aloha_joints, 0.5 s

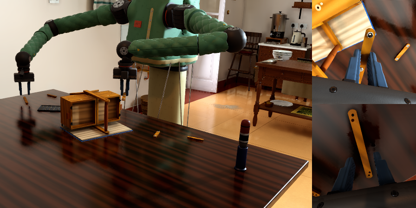R joints 51 68 -73 103 -109 75 -26, 679 -477 48, 0 0 -100, 88 -48 0, 34. L joints 76 61 -91 120 77 -83 98, 642 292 188, 1 1 -100, -62 79 1, 13. Torso joints 753. Camera 1955 1449 631, -78 -57 -27, -60 80 5
[1.333, 1.071, -1.580, 2.103, 1.346, -1.444, 1.712, 0.12, 0.896, 1.181, -1.273, 1.804, -1.898, 1.305, -0.447, 0.31, 0.753]

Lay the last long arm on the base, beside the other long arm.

[1.356, 0.885, -1.582, 2.149, 1.349, -1.498, 1.682, 0.00, 0.897, 1.183, -1.272, 1.807, -1.897, 1.306, -0.446, 0.31, 0.752]
